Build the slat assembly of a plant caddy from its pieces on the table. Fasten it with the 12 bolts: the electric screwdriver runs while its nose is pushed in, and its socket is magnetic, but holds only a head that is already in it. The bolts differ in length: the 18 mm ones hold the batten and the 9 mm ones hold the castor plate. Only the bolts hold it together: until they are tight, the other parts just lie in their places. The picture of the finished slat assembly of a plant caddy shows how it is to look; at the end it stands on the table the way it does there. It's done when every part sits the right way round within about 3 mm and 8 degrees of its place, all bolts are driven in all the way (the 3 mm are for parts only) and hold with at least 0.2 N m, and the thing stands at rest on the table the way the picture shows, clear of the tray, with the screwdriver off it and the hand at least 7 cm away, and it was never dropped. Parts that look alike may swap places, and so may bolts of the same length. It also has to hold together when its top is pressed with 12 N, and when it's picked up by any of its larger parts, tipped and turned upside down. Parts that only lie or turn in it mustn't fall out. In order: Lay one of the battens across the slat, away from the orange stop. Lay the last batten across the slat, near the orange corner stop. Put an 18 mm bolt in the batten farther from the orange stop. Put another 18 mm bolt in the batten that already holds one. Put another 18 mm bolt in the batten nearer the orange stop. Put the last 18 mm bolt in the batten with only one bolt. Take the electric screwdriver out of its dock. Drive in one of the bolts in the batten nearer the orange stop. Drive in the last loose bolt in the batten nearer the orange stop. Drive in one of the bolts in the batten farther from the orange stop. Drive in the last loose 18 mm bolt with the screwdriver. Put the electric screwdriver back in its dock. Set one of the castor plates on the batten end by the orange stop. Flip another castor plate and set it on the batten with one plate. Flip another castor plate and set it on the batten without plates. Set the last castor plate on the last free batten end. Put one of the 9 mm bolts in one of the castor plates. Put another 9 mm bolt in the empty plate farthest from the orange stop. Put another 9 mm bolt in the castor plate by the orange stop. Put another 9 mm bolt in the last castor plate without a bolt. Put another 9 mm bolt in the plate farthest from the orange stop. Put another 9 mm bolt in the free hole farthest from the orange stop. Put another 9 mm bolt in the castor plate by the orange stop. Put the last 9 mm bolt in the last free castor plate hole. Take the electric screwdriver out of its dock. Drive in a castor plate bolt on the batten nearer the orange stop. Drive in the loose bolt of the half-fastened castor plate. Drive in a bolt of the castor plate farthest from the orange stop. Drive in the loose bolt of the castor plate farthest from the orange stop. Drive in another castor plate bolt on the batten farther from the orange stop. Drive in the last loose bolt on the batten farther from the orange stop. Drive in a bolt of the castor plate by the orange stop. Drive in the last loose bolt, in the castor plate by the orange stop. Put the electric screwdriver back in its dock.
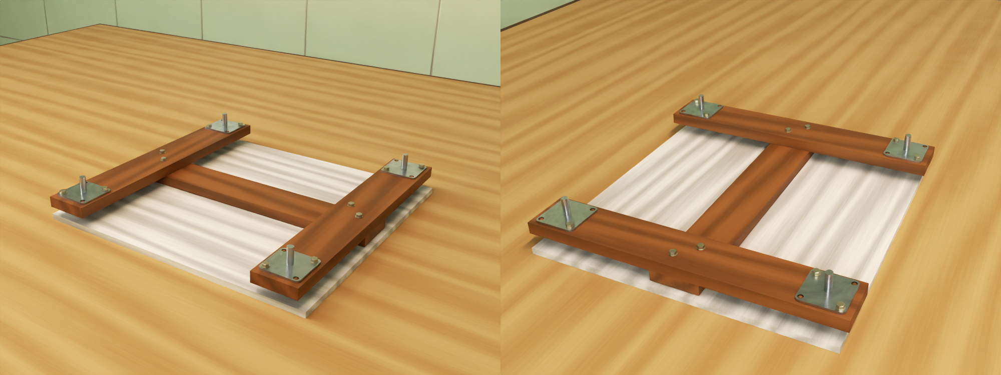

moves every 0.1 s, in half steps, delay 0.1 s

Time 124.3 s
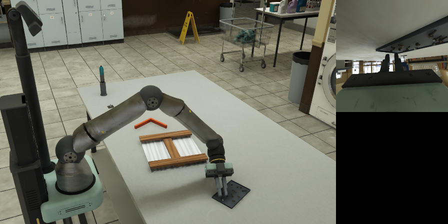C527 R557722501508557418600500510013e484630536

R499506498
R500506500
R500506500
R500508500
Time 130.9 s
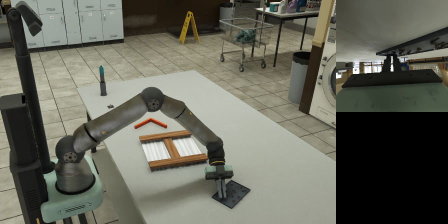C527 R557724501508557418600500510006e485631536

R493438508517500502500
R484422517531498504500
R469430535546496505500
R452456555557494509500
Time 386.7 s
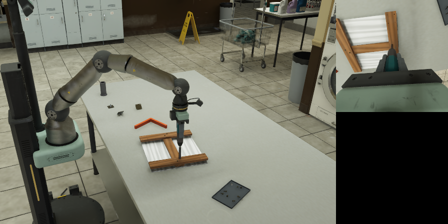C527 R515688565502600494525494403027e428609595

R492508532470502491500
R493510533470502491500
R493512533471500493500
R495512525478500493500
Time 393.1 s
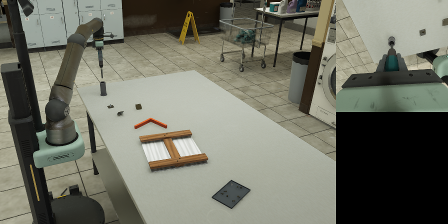C527 R388664762500600501525501403027e379612672

hold
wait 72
R499504498
R497526499
R496546500
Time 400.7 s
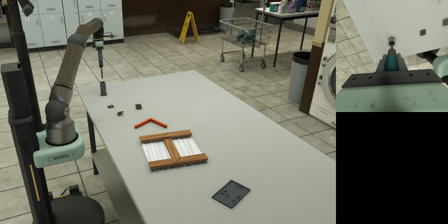C527 R388665762500600501525501403027e379612672

R496562502
R498568501
R500566500
R500560500
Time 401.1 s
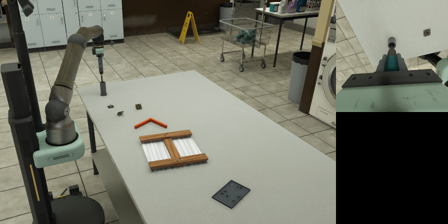C527 R387680762500600501525501403027e379613673

R502546499
R501532497
R499522498
R500520500
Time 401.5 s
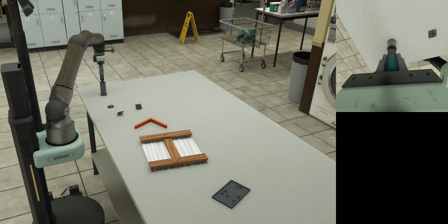C527 R387689762500600501525501403027e380614673

R499518503
R498516501
hold
R497502499
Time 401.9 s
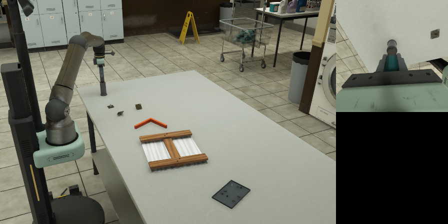C527 R388693762501600501524501403027e380614674

hold
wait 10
R497502499499500503525
hold
hold
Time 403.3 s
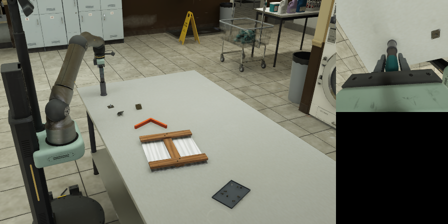C527 R387694762500600501524501403052e380615674

hold
R500494500
R500476500
R500456500
R499434498
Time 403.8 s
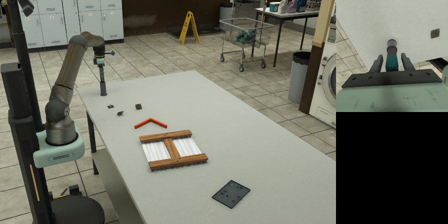C527 R387690762500600501524501403052e380614673

R500424500
R500426500
R501438502
R500448500
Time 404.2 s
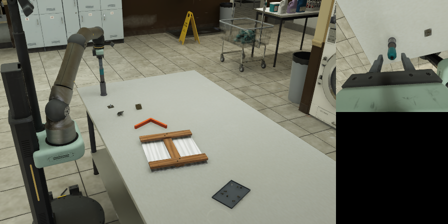C527 R387674762500600501524501403052e379612672

R499460498
R499472498
R500484500
hold
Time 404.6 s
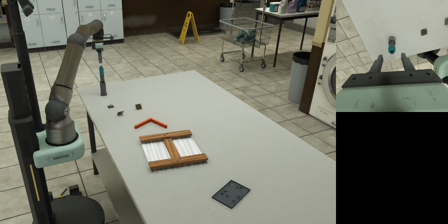C527 R387666762500600501524501403052e378612672

hold
hold
hold
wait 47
R502488492500498500500
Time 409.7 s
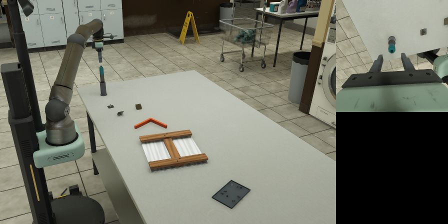C527 R387666762500600501524501403052e378612672

R508470480500496500505
R519466458500494500500
R530478432500492500500
R536488415500492500500
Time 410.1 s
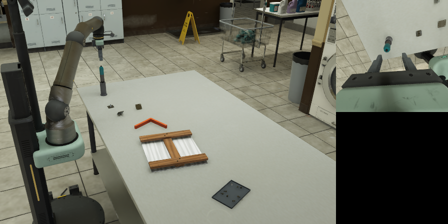C527 R391660753500600501529501404057e379604663

R540496409500492500500
R543500410498492501500
R543500410498490501503
R540508413500490500500
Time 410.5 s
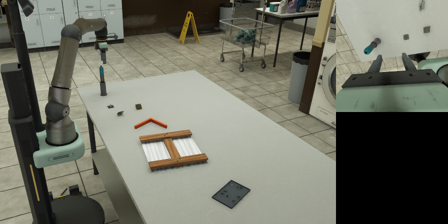C527 R399660735499600501534501406058e380595649

R535522416500492500500
R527548431498494501500
R519574454497496499500
R512590476
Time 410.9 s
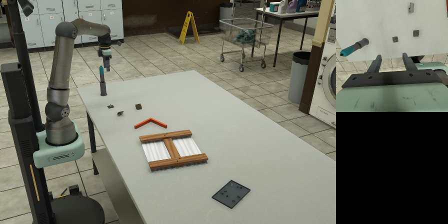C527 R407670718499600501540501408060e379589635

R506594490500498500500
R504598498
R503600496
R502594495
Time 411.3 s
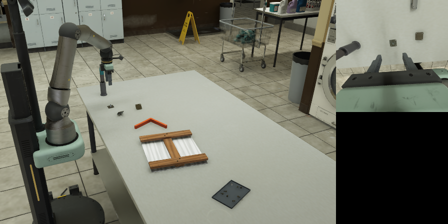C527 R407690716499600501541501409060e381591638

R502584495
R500572496
R500560496
R501544497
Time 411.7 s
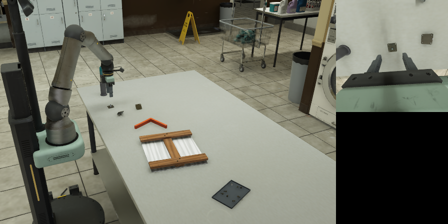C527 R408708715499600501541501409060e385595645

R501528497
R499516498
hold
hold
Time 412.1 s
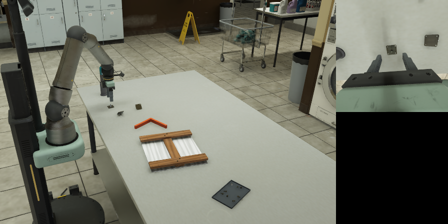C527 R408713714499600501541501409060e387597648

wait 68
R500500500500498500478
R500510500
R499524503500498500462
R497534504
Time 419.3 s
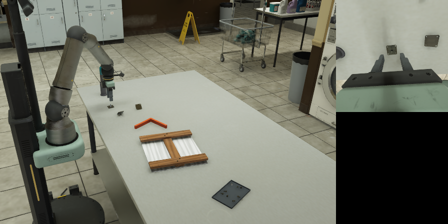C527 R408715715499600501542501409024e387598650

R497536499500498500500
R499532498500498500500
R500528500
R498522501
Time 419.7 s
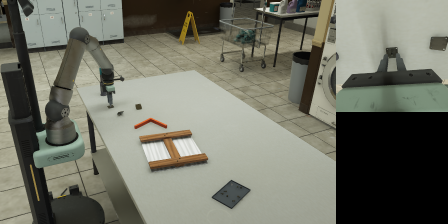C527 R407721715499600501543501410022e389600653

R500518500
R500512500
hold
hold
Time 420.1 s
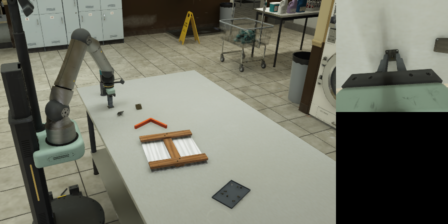C527 R407726715499600501543501410022e390601655

R500498500500500500478
hold
R500500500
hold
hold
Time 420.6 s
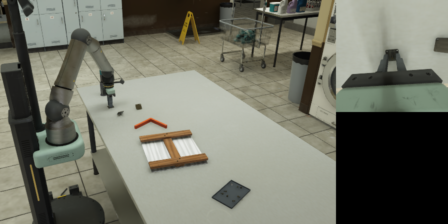C527 R407726715499600501543501410006e390601655

hold
hold
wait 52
R500498500
R503482496500504500500
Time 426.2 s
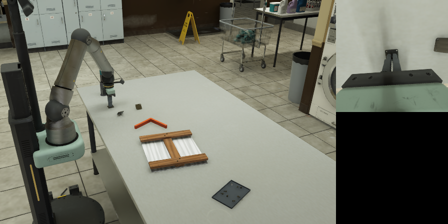C527 R407725715499600501543501410005e390601655

R505460493500510500500
R509438482500520500500
R515422469500530500500
R527432447500536500500
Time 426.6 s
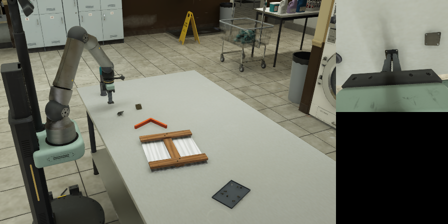C527 R409715712499600501532501405005e387597650

R536458427498538501500
R542480417498540501500
R542494412500538500500
R543498410500536500500
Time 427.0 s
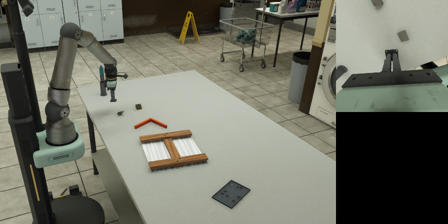C527 R418707693499600502499502400005e383589634

R542496408498538501500
R542498408498538501500
R544500409499538498500
R545502410499536498500
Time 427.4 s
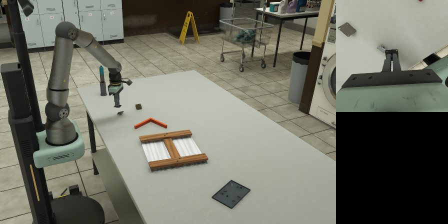C527 R428706672500600502470501405005e381587624

R544500411498536501500
R544500411498538501500
R542500412500538500500
R544500413500538500500
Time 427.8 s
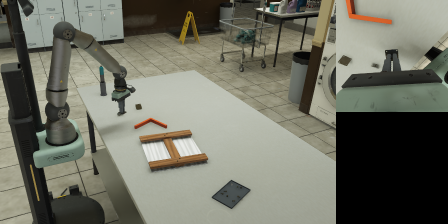C527 R436706655500600501447501415005e381586620

R546498412499538498500
R544500413499536498500
R543502410498536501500
R544502409498538501500
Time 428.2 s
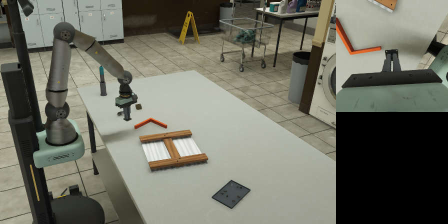C527 R447706632500600501423501437005e384586615

R544502411500538500500
R541504419499534498500
R537508428499530498500
R529514444499526498500
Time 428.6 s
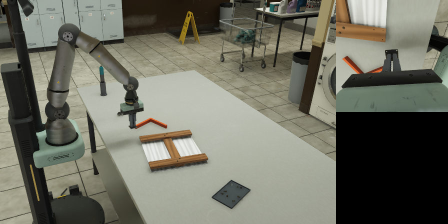C527 R455707616501600501410501457005e388587614

R520520457498522501500
R512522476498516501500
R507520487499510498500
R503512494499506498500
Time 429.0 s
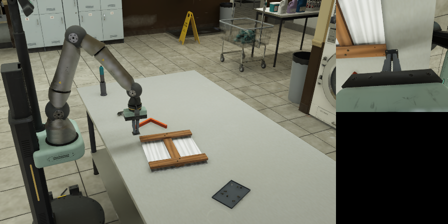C527 R460712608501600500404501472005e396589615

R501504497500502500500
hold
hold
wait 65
R503500501
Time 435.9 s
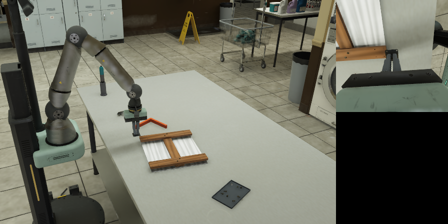C527 R460712607501600500404501473005e397590615

R518506504
R536514508
R542520512
R538520512
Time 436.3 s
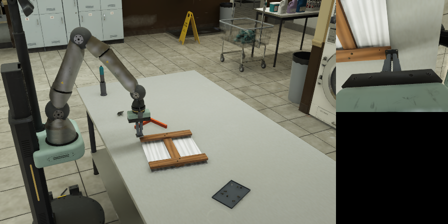C527 R465715609501600500404501473005e401591616

R524518507
R514514504
R505512502
R502510499
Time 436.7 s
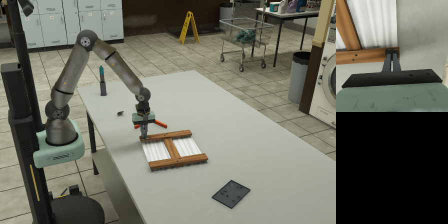C527 R470718610501600500404501473005e407595619

hold
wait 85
R500504500500500500514
hold
hold
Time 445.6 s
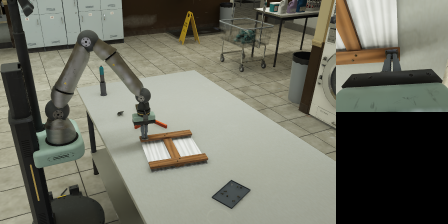C527 R470719610501600501404501473005e408595619

R499502498
hold
R498488501
R497466504503500501500
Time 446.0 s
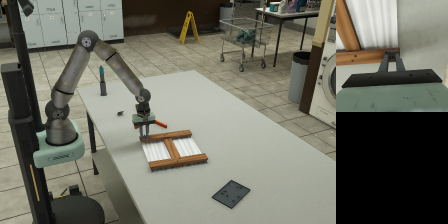C527 R470719610501600501404501473019e408595619

R492448515508498502504
R481438533516494505507
R467452558522490507500
R457480582524490507506
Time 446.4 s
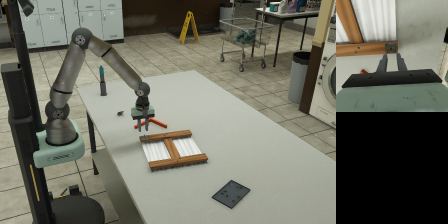C527 R468709614499600507404501471026e401591616

R452498593524492510500
R450500590524492510506
R450500590524492510500
R448502591524490510506
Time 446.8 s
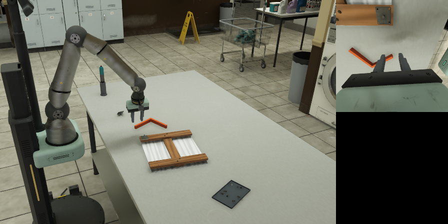C527 R456706635490596526407501463038e395589615

R448500591524490510500
R450498590524492510506
R450496590522492511500
R450498590522492511506
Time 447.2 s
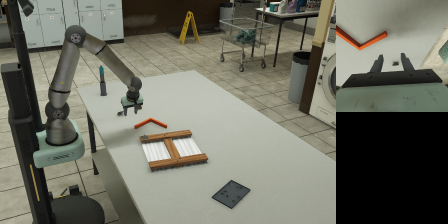C527 R446706653482590540409501458050e395589617

R449500588522492511500
R449502588522492511504
R454504581519492510500
R463508567517492511500
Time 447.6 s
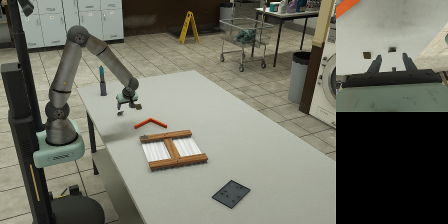C527 R434706675471579553413500451060e398591621

R473518551515494508500
R479530538512496505500
R485530524507498505500
R493526513
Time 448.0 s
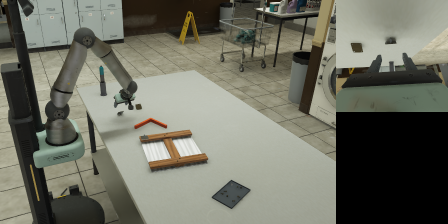C527 R428710685465573559415500448060e403594625

R497516506503500501500
hold
hold
hold
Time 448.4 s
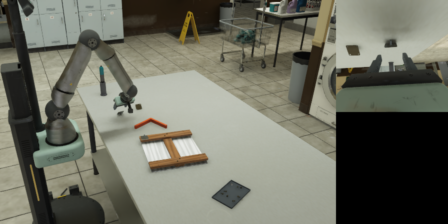C527 R427714687463571560415500448060e407596626

hold
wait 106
R500504500505500504503
R500514500515502510500
R503522501525504514493
